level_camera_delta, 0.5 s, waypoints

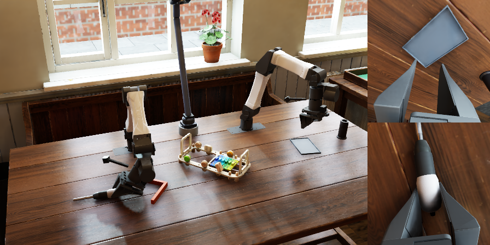R -282 931 1284, -51 85 -10, -18 1 98, 34. L 557 833 1669, 6 100 -5, 71 -1 71, 40. Camera 952, 0 44 90, 100 1 0

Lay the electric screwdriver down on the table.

R500498498500500500510 L500500500500500500500
